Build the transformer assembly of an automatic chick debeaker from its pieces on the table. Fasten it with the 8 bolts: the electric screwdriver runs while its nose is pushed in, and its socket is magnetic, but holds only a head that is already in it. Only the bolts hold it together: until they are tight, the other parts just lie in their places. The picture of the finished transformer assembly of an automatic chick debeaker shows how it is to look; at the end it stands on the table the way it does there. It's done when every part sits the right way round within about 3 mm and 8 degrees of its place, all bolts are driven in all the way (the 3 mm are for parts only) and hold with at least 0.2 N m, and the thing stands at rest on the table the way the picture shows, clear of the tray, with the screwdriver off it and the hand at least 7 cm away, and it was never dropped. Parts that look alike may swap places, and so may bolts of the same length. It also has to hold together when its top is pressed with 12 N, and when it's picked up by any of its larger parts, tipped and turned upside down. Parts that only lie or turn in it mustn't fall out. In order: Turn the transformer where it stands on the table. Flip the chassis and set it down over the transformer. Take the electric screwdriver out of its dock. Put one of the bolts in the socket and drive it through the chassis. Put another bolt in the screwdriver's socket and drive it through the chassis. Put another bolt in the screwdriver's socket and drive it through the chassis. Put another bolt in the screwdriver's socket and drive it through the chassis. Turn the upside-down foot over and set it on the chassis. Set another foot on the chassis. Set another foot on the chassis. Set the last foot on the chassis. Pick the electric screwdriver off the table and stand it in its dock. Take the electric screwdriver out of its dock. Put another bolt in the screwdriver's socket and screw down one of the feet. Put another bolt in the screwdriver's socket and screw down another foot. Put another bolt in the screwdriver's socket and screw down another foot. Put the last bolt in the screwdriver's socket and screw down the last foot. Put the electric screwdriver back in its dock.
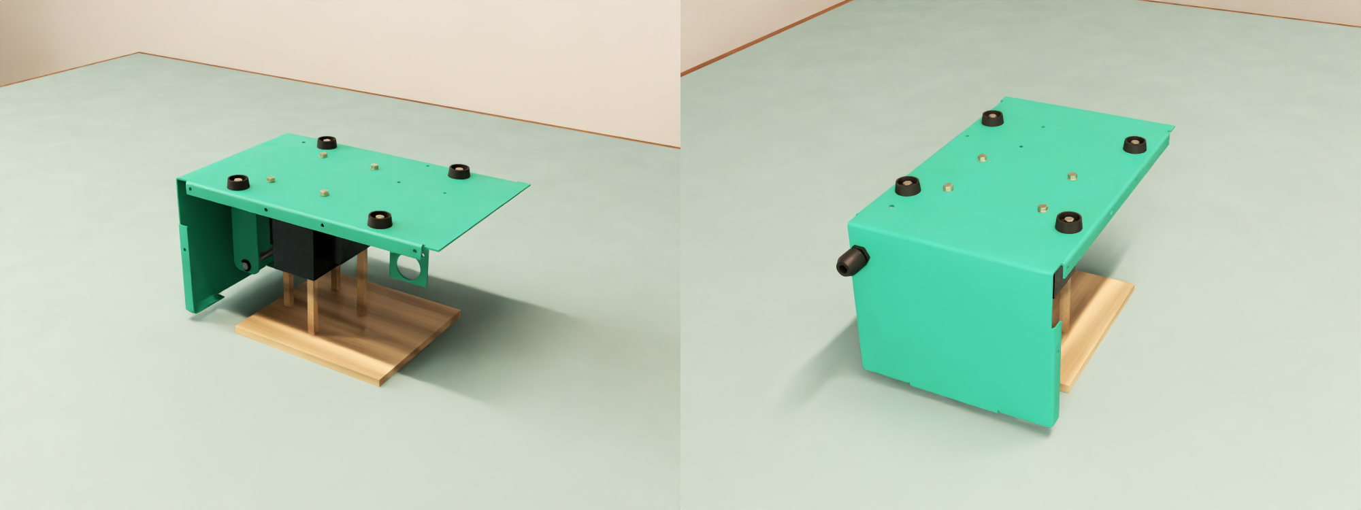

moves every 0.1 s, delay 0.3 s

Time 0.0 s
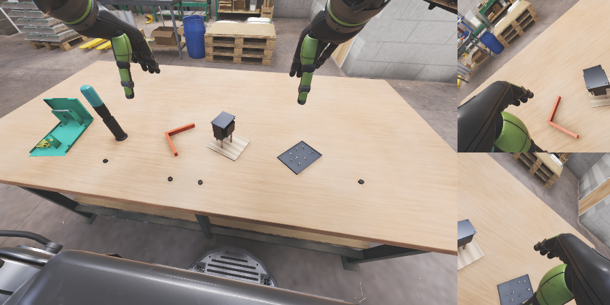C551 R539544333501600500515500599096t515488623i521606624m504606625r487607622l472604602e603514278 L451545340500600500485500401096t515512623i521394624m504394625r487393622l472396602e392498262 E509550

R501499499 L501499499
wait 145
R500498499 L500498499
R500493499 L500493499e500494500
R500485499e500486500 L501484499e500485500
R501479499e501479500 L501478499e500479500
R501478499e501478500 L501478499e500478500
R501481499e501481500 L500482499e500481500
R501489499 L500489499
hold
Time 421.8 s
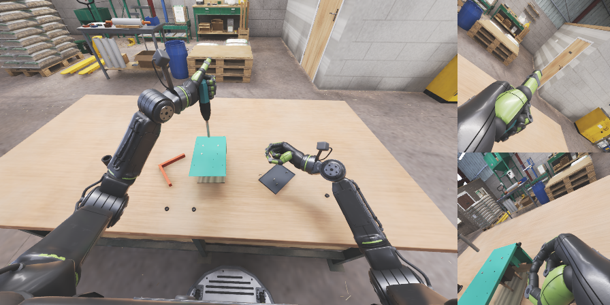C547 R534613350405532502502501600000t518539606i520551608m507544567r490542560l478540554e596619253 L498553373595512527528498404000t565404580i523465566m505466570r489466572l472460576e421600295 E502547

R493496497500498518500 L534472481500503501500e513474518
R493497497500498519500 L535477479500505501500e506470516
R493496496500498519500 L537481477500507501500e502467514
R492497496499498518500 L539485476500508501500e504469513
R492497496499498518500 L539489476500509501500e506472511
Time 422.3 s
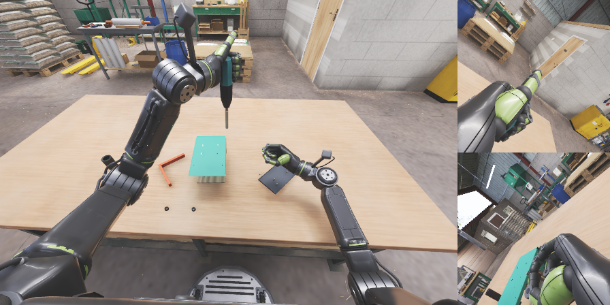C547 R530610348400498496496500600000t518539606i520551608m507544567r490542560l478540554e584625251 L517536364596513525525498403000t565404580i523465566m505466570r489466572l472460576e434589305 E502547

R493497496500498516500e483505501 L535491478500509501500e511480508
R494496497500498513500e492502502 L528491481500507501500
R496498498500499509500t501502499 L520494486500505501500
R497498498500499506500e498500501 L513495491500503501500
L504497495
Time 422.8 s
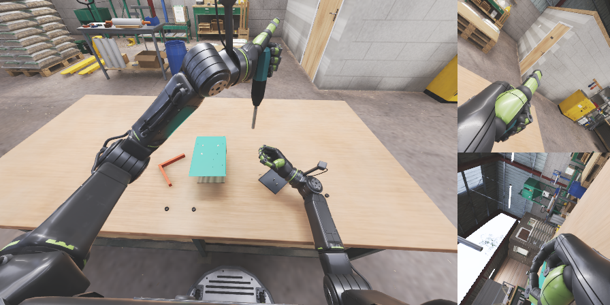C547 R527607346407465492492498600000t518539606i520551608m507544567r490542560l478540554e572629250 L538529352599513510510499401000t565404580i523465566m505466570r489466572l472460576e438575311 E502547

hold
L498498499
hold
hold
hold
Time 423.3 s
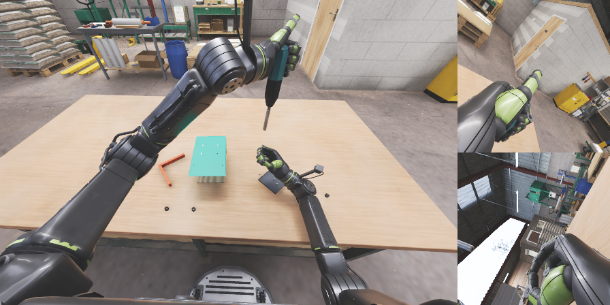C547 R526607346411456491491498600000t518539606i520551608m507544567r490542560l478540554e570629251 L545528347599513505506499400000t565404580i523465566m505466570r489466572l472460576e443573312 E502547

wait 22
R499499499500501500500 L499499498
R500499499500502500500e502500498 L499502499
R500499499500503500500 L499507499500499501500
R499499498500505500500e504501493 L499512499500498501500
R499499498500508500500i500498499 L499517500500497501500
R500499498499510499500 L499521501500496501500e497515495
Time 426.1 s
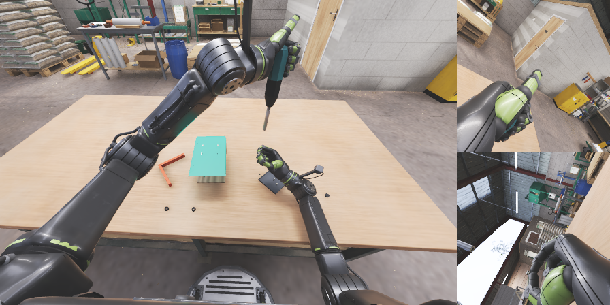C547 R526607346411456492493498600000t518539606i520551608m507544567r490542560l478540554e571629250 L545529348599513506506499400000t565404580i523465566m505466570r489466572l472460576e443574312 E502547

R500498498499510499500 L499523500500496501500
R499499498500509500500 L499523499500497501500
R499500499500507500500 L499522499500497501500
R500499499500505500500 L498519499500497501500e497514494
L499515499500498501500
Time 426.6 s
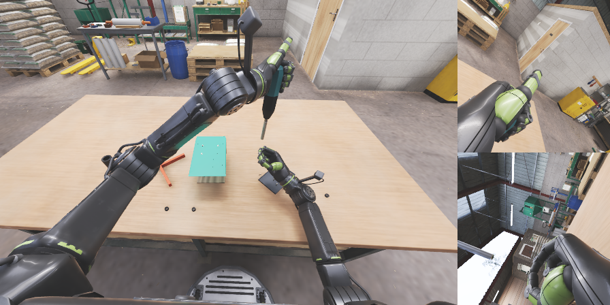C547 R526607346410457506507499600000t518539606i520551608m507544567r490542560l478540554e570631244 L545539349598513511512499401000t565404580i523465566m505466570r489466572l472460576e442582310 E502547

R499499499500501500500 L500510499
L500506499
L499503499
L499501499
hold
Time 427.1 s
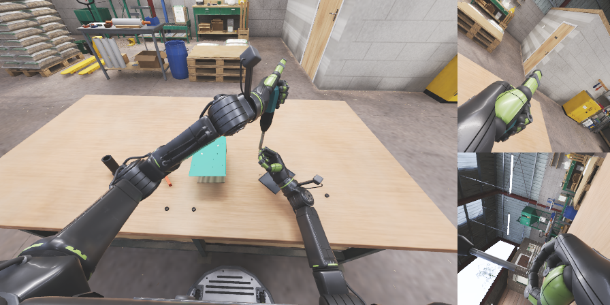C547 R526607347411457513515499599000t518539606i520551608m507544567r490542560l478540554e567632241 L545550349598514515516499401000t565404580i523465566m505466570r489466572l472460576e442589306 E502547

hold
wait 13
L499499498
L500500498
L500501498
L500501499
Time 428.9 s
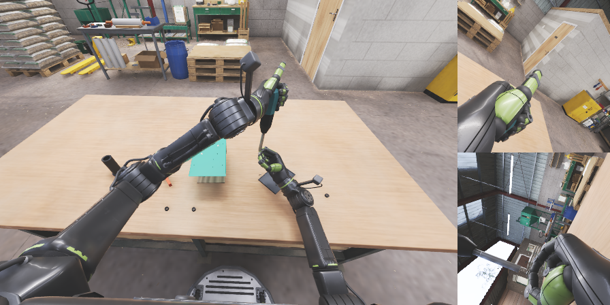C547 R526607347411457513515499599000t518539606i520551608m507544567r490542560l478540554e567632241 L545551349598514515516499401000t565404580i523465566m505466570r489466572l472460576e442590306 E502547

R499498499
hold
L499498498
Le498498501
hold
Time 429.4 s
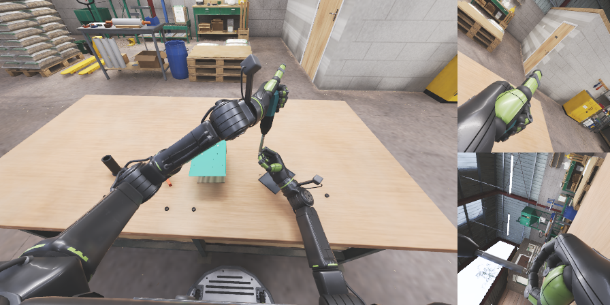C547 R526607347411457513515499599000t518539606i520551608m507544567r490542560l478540554e567632241 L545552349598514515516499401000t565404580i523465566m505466570r489466572l472460576e442591305 E502547

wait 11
L499499499
L498500498
L498501498
L498501499
L499501499
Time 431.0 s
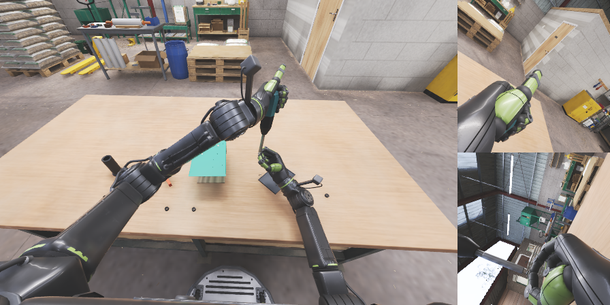C547 R526607347411457513515499599000t518539606i520551608m507544567r490542560l478540554e567632241 L545553349598514515516499401000t565404580i523465566m505466570r489466572l472460576e441591305 E502547

L499501499
hold
L499499498
L500499498
hold
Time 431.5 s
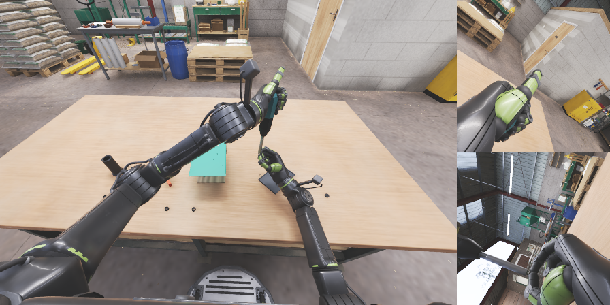C547 R526607347411457513515499599000t518539606i520551608m507544567r490542560l478540554e567632241 L545554349598514515516499401000t565404580i523465566m505466570r489466572l472460576e441592305 E502547

R500498499499500497500t500503499e513499501 L501500499
R500498499499500493500
R501498498499500490500 L500499498
R501498498499500488500i500497498 L499499498
R501498499498500488500
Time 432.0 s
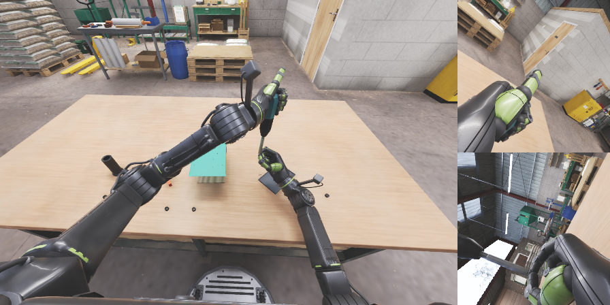C547 R527607347409460514515500599000t518539606i520551608m507544567r490542560l478540554e569631241 L545554349598514515516499401000t565404580i523465566m505466570r489466572l472460576e441592305 E502547

R500497499498500489500 L498499499
R500498499499500493500
hold
L498498498
L498497498i500498495e499497501
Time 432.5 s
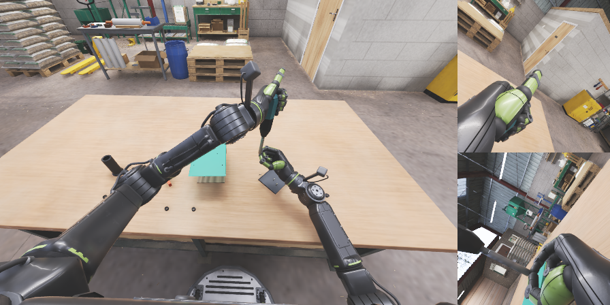C547 R527607346403479514515499599000t518539606i519551608m507544567r490542560l478540554e582628242 L545555349598514515515499401000t565404580i523465566m505466570r489466572l472460576e441592305 E502547

Re503498501 L499495499
L499492499
L499490498
L499488498e500491505
L498488499
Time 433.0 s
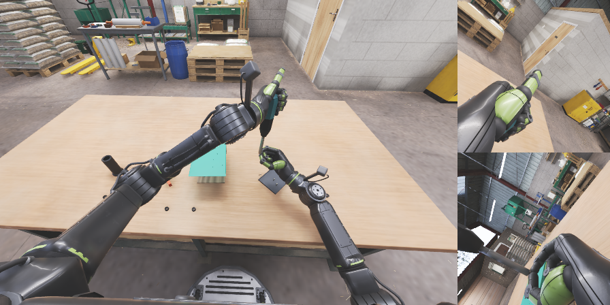C547 R527607347403480515515499599000t518539606i519551608m507544567r490542560l478540554e584627242 L545554349598513515516499401000t565404580i523465566m505466570r489466572l472460576e441592305 E502547

L498489499
L499492499
hold
hold
hold
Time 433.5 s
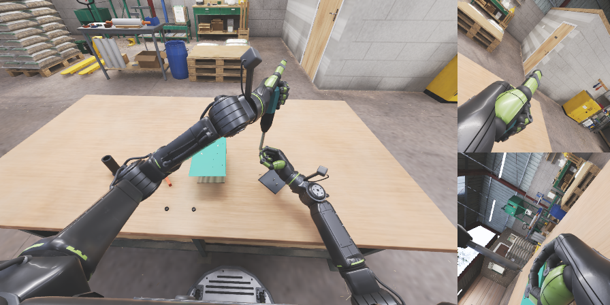C547 R527607347403480515515499599000t518540606i519550607m507544567r490542560l478540554e585627242 L545549349598514515516499401000t565404580i523465566m505466570r489466572l472460576e442589306 E502547

hold
hold
hold
hold
hold
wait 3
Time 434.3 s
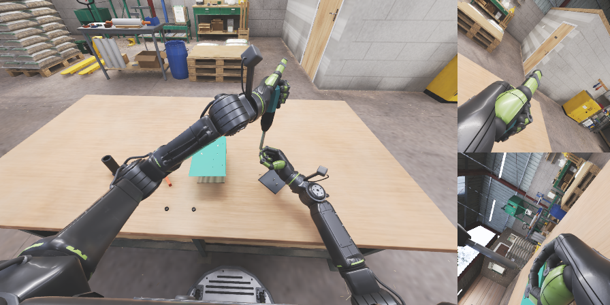C547 R527607346403480515515499599000t518540606i519550607m507544567r490542560l478540554e585627242 L545549349598514515516499401000t565404580i523465566m505466570r489466572l472460576e442589307 E502547

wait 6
L495499500500499501500
L491501502
L483504505500499500500e484503498
L475507509500498500500
R499499499500499499500 L468510512500497501500e472506493
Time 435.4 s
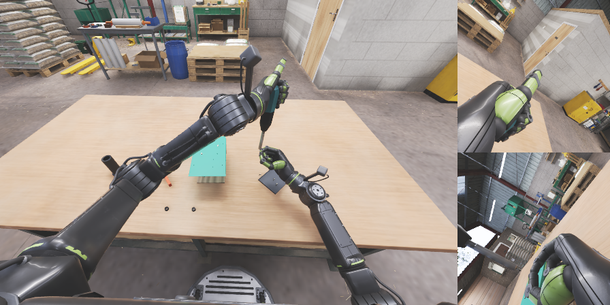C547 R527607346403480515515499599000t518540606i519550607m507544567r490542560l478540554e584627242 L544549349598514516516499401000t565404580i523465566m505466570r489466572l472460576e442589306 E502547

R499499499500499497500 L463512514500497501500
R499501499500498495500 L460514516500497501500e465505488
R499501499500497493500 L460514515500497501500
R500502499500495490500 L461512515500497501500e468502487
R500502499500494487500 L464513515500497501500e470501487
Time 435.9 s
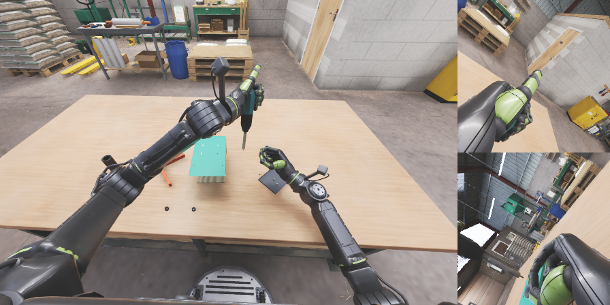C547 R527608346402483513514499599000t518540606i519550607m507544567r490542560l478540554e586626242 L529555356597513521521499402000t565404580i523465566m505466570r489466572l472460576e430592303 E502547

R501503500500494486500 L468513513500497500500
R500503500499493485500 L473511510500497500500e480501489
R500503500499493485500 L481510506
R500503500500493485500 L489508503500499501500
R501503500500494487500 L495507501
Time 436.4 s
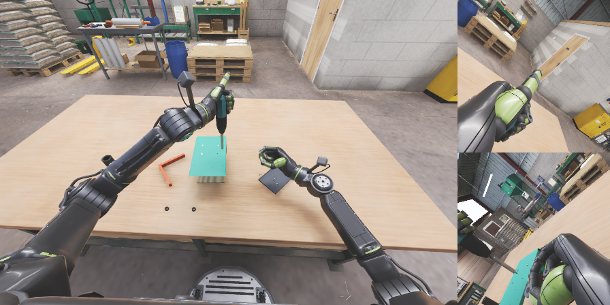C547 R527610346400504503503498600000t518540606i519550607m507544567r490542560l478540554e596620248 L509563364596513526526499404000t565404580i523465566m505466570r489466572l472460576e414595295 E502547

R501502499500495489500 L498505500
R500501499500496491500 L499503499
R499500499500498494500 L499501498
R500499499500499497500 L499500498
hold
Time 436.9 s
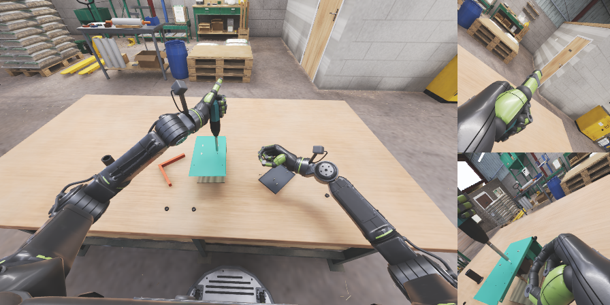C547 R527613346404528492492499600000t518540606i519550607m507544567r490542560l478540554e605611256 L505568366595513527528499404000t565404580i523465566m505466570r489466572l472460576e409596292 E502547

hold
L500498499
hold
R499499499
hold
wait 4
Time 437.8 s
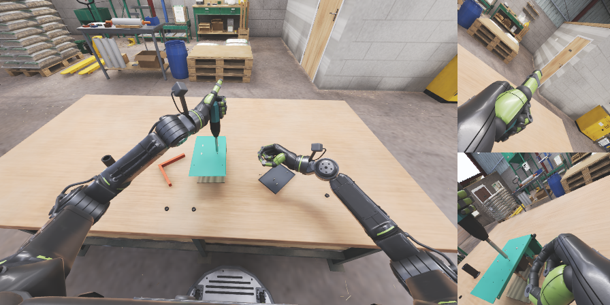C547 R527614346406531491490500599000t518540606i519550607m507544567r490542560l478540554e606609258 L505568366595513528528499404000t565404580i523465566m505466570r489466572l472460576e409597291 E502547

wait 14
L499500498
L500500497
hold
hold
hold
hold
hold
hold
hold
hold
hold
hold
hold
hold
hold
L499499499
L499500499
L499501499
L499501498
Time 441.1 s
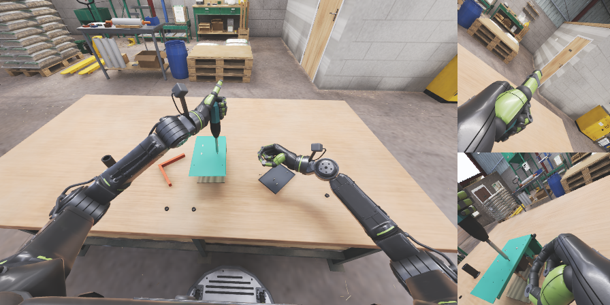C547 R527614346406531491490500599000t518540606i519550607m507544567r490542560l478540554e606609258 L505569366595513528528499404000t565404580i523465566m505466570r489466572l472460576e410597291 E502547

hold
L500499499
L500499499
hold
hold
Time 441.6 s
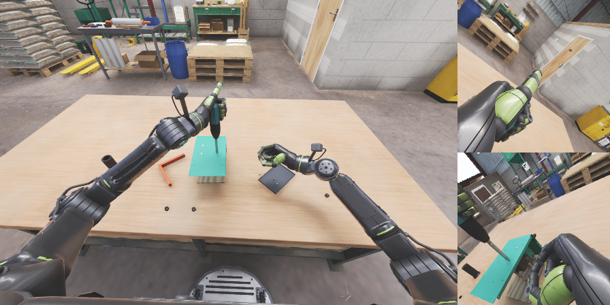C547 R527614346406531491490500599000t518540606i519550607m507544567r490542560l478540554e606609258 L505570366595513528528499404000t565404580i523465566m505466570r489466572l472460576e409598290 E502547

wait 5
L499499499
L499503499
L499507498
L500510498499500501500
L500510500
hold
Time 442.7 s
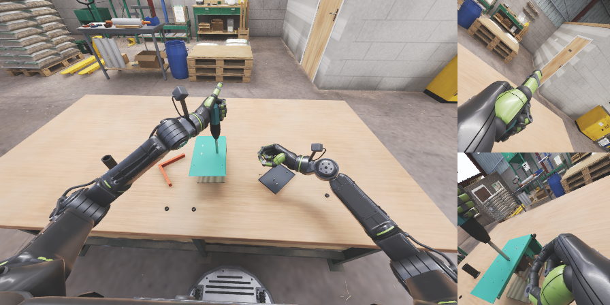C547 R527614346406531491490500599000t518540606i519550607m507544567r490542560l478540554e606609258 L505571366595513528528500404000t565404580i523465566m505466570r489466572l472460576e409598290 E502547

L499507500
hold
hold
hold
hold
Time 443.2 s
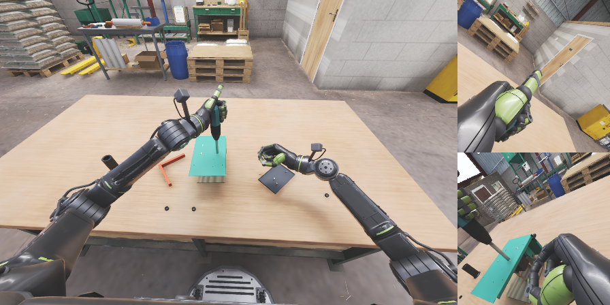C547 R527614347406531491490500599000t518540606i519550607m507544567r490542560l478540554e606609258 L505572366595514527528500404000t565404580i523465566m505466570r489466572l472460576e409598290 E502547

hold
hold
hold
hold
hold
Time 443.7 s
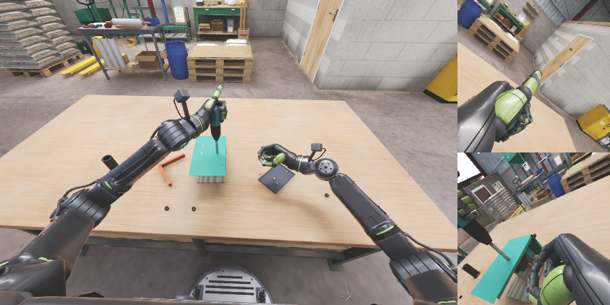C547 R527614347406531491490500599000t518540606i519550607m507544567r490542560l478540554e606609258 L505572366595514527528500404000t565404580i523465566m505466570r489466572l472460576e409599290 E502547

hold
L499506500
hold
hold
hold
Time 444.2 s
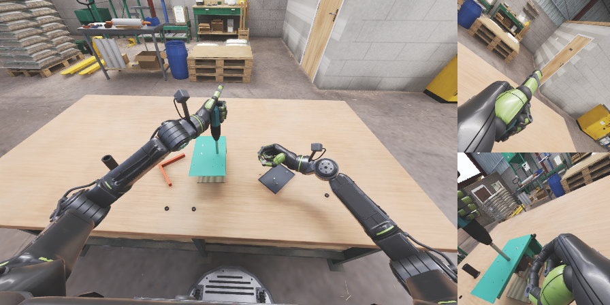C547 R527614346406531491490500599000t518540606i519550607m507544567r490542560l478540554e606609258 L505573366595514527528500404000t565404580i523465566m505466570r489466572l472460576e409599290 E502547

L498506500
hold
hold
hold
L499506500
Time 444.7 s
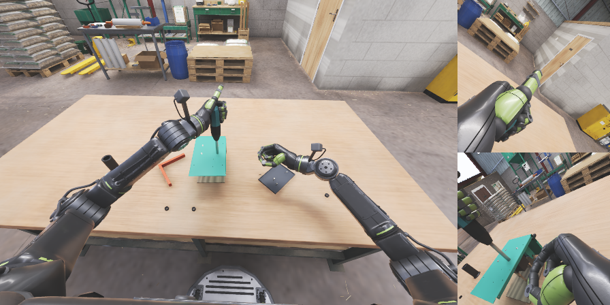C547 R527614346406531491490500599000t518540606i519550607m507544567r490542560l478540554e606609258 L505573366595514527528500404000t565404580i523465566m505466570r489466572l472460576e409599290 E502547

hold
hold
hold
hold
L499506499m500498493
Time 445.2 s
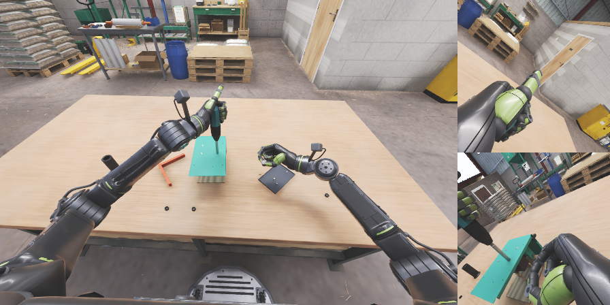C547 R527614346406531491490500599000t518540606i519550607m507544567r490542560l478540554e606609258 L505573366595514527528499404000t565404580i523465566m505466570r489466572l472460576e410599290 E502547

hold
hold
hold
hold
Le570565469
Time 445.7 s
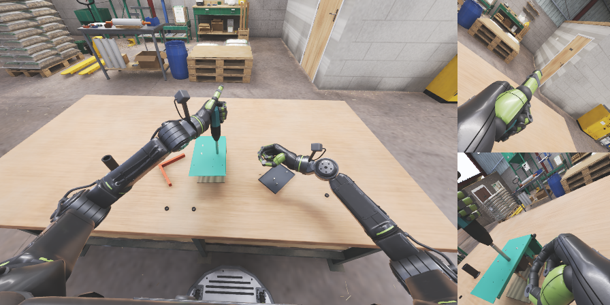C547 R527614347406531491490500599000t518540606i519550607m507544567r490542560l478540554e606609258 L505573366595514527528500404000t565404580i523465566m505466570r489466572l472460576e410599290 E502547

hold
hold
hold
hold
L498506500
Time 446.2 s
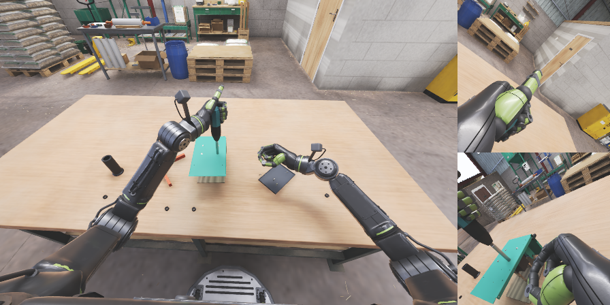C547 R527614346406531491490500599000t518540606i519550607m507544567r490542560l478540554e606609258 L505573366595514527528500404000t565404580i523464566m505466570r489465572l472460576e425613284 E502547

hold
hold
hold
hold
hold
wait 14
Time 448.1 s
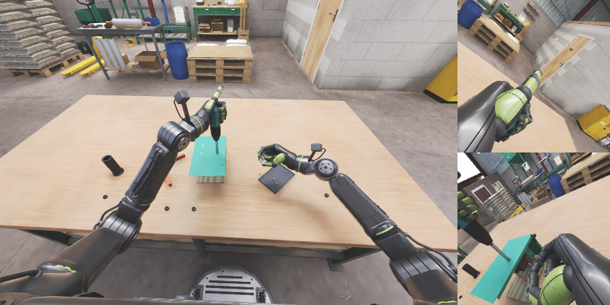C547 R527614347406531491490500599000t518540606i519550607m507544567r490542560l478540554e606609258 L505573366595514528528500404000t565405580i523465566m505466570r489466572l472460576e427614283 E502547

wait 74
E496501
E478501
E448503
E413504
E385505
E370506
E371506
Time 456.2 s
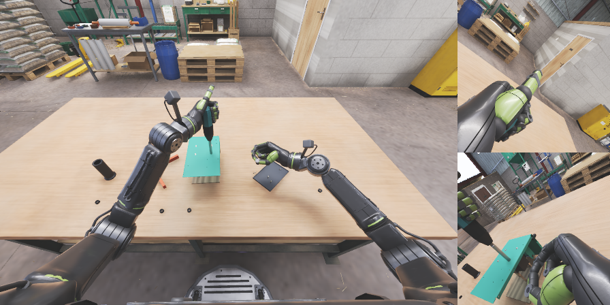C547 R518614348407531483482500598000t518540606i519550607m507544567r490542560l478540554e603609267 L494573366592514535536500407000t565405580i523465566m505466570r489466572l472460576e423614277 E497547

E388506
E419504
hold
hold
hold
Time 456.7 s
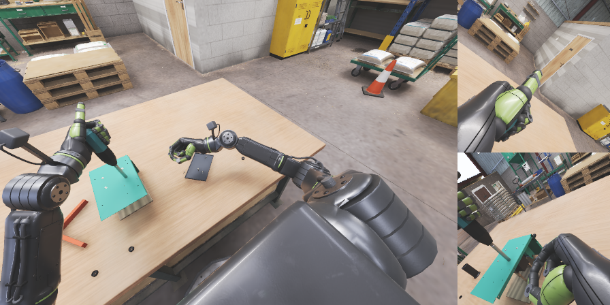C549 R443613335436531430426500568000t518540606i519550607m507544567r490542560l478540554e560608321 L413572335553514584585500447000t565405580i523465566m505466570r489466572l472460576e410614221 E460549

hold
hold
hold
hold
hold
hold
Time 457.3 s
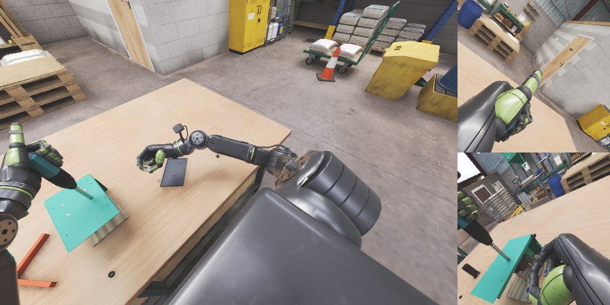C549 R427613325448531421417500555000t518540606i519550607m507544567r490542560l478540554e545608330 L397572319539514591592500461000t565405580i523465566m505466570r489466572l472460576e412613207 E451549

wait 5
L500505499
R501499500t500502499i500499499m500500501 L500504499
R504498502502501498500t499497500i499505500m500500502r500500502l500500502 L500502499
R508497505504502497500t499490502i498513501r500498503l500499504 L500499499
R514495509507503495500t499487501i498517501m500500502r500498504l500500503 L500495498
R520495513509505493500t500489500m500500502r500498503l500500502 L499491497
R525494517511506491500m500500505r500500502l500500502 L496486493500499500500
R528494519513507490500m500500505r500500502 L492481487
R529493520513507490500 L487485480500498501500
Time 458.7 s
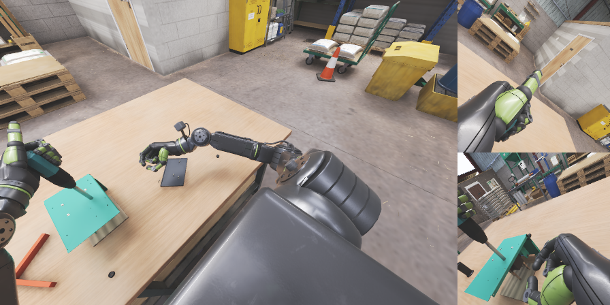C549 R431613327447538424418500557006t517532607i518562608m507544569r490540563l478540557e549604332 L398571319539514591592499461000t565404580i523465566m505466570r489466572l472460576e412613207 E451549

R529493520513507489500l501499501 L480489474500497500500e488494480
R528493520513507488500r500501501 L474493469499497500500
R528493520512507488500 L471494466499497500500
R527495520511507488500 L471496464499496500500
R528497521512507487500 L471495463500496500500
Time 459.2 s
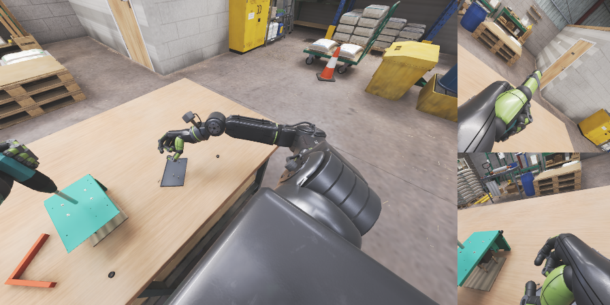C549 R445611339448564443426500568015t517526606i517568608m507544574r490540566l478539559e564589338 L391565312536513592593499464000t565404580i523465566m505466570r489466572l472460576e408611203 E451549

R528497520511507487500 L471495464500496500500e492491466
R527498520511507487500 L470496464499496501500
R527501521511507486500 L470496464499496500500
R527504520510506486500 L472495466500497500500
R525510519509506487500 L477496470499497500500
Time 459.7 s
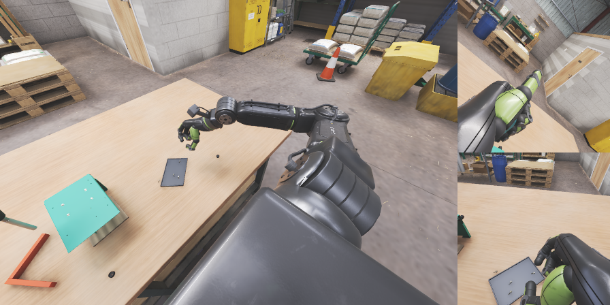C549 R461610352459585466437500577015t517526606i517568608m507544574r490540566l479539560e573574340 L375563293529512595596498471000t565404580i523465566m505466570r489466572l472460576e404607186 E451549

R523518518508506488500 L482497476499497500500
R522527516507506489500 L487497483i499499496
R520534515506505490500 L492498489
R518538513506504490500
R517539512505504491500 L500498498
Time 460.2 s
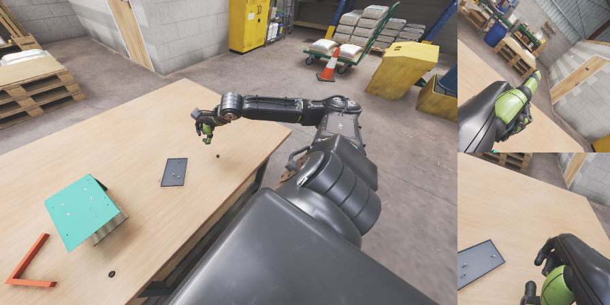C549 R476615364479597486447500585015t517526606i517568608m507544574r490540566l479539560e576568340 L361561277523513597597498477000t565404580i523464565m505466570r489466572l472460576e403602171 E451549

R515536511504504492500
R512529508504503494500
R508520505503502495500
R505512503502502497500
R503504501
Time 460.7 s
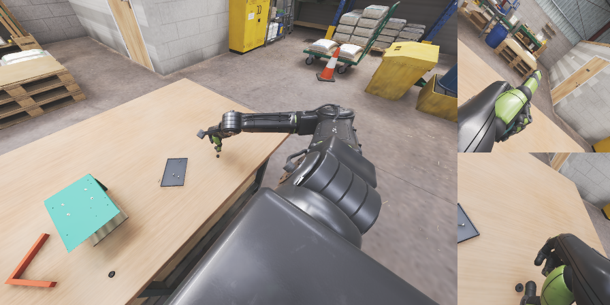C549 R486635372495600497454501589015t517526606i517568608m507544574r490540566l479539560e575575338 L359561274523512597597498477000t565404580i522464565m505466570r489466572l472460576e403601169 E451549

hold
hold
hold
hold
hold
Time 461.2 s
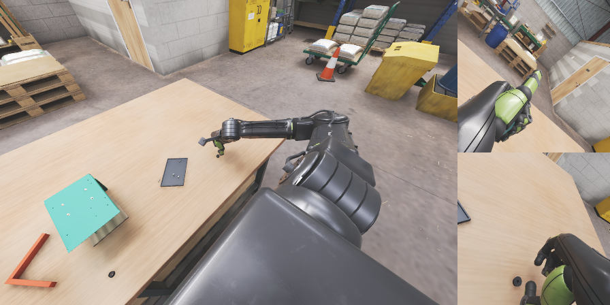C549 R488641374500600500456500590015t517526606i517568608m507544574r490540566l479539560e574578338 L359561274523512597597498477000t565404580i522464565m505466570r489466572l472460576e403601169 E451549

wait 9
R500500499501501498500
R500501499502502496500
R500503499502503493500
R500504498503505491500
R500505497504507488500
R500507497505508486500
R499507497505508486500
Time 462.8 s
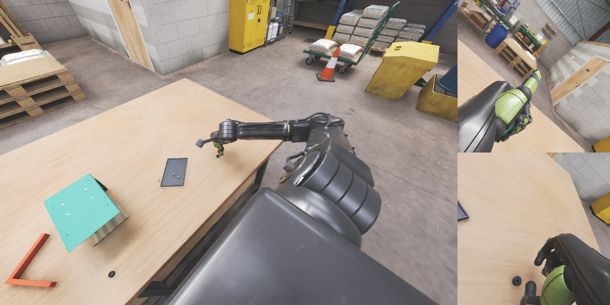C549 R488642374506600502459501591015t517526606i517568608m507544574r490540566l479539560e571582338 L359561274523512597597498477000t565404580i522464565m505466570r489466572l472460576e403601169 E451549

R499507497505508486500e470518502
R499507497505507487500
R499507497504506488500
R500507498503505491500 L501498499
R501507498502503494500
